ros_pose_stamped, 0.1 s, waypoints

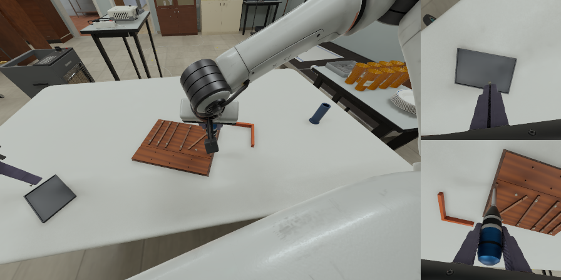R 459 -146 162, 50 -23 -84, 41 91 0, 38. L 508 434 73, -1 -12 -99, 56 82 -10, 2. Base. Head -20 50. Camera 142 -26 491, 60 -22 -77, -34 -94 0
right_pose: {position: {x: 0.4590, y: -0.1460, z: 0.1621}, orientation: {x: 0.203, y: 0.937, z: -0.062, w: 0.278}}
right_gripper: {position: 0.0375}
left_pose: {position: {x: 0.5082, y: 0.4338, z: 0.0734}, orientation: {x: 0.291, y: 0.955, z: -0.056, w: 0.014}}
left_gripper: {position: 0.0017}
base: {forward: 0.0000, left: 0.0000, turn_left: 0.000}
head: {pan: -0.348, tilt: 0.874}

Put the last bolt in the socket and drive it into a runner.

right_pose: {position: {x: 0.4599, y: -0.1465, z: 0.1575}, orientation: {x: 0.204, y: 0.938, z: -0.065, w: 0.272}}
right_gripper: {position: 0.0274}
left_pose: {position: {x: 0.5054, y: 0.4093, z: 0.0722}, orientation: {x: 0.226, y: 0.969, z: -0.099, w: 0.015}}
left_gripper: {position: 0.0000}
base: {forward: 0.0000, left: 0.0001, turn_left: 0.000}
head: {pan: -0.345, tilt: 0.876}
